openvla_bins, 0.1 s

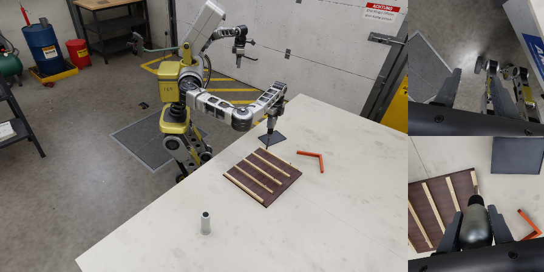R 353 -62 1349, 0 77 64, 73 -44 53, 36. L 219 -458 1654, 0 77 64, -1 64 -77, 44. Base. Camera 1011, 0 -77 -63

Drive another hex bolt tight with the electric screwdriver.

129 126 127 128 128 128 59 128 128 128 128 128 128 102 128 128 128
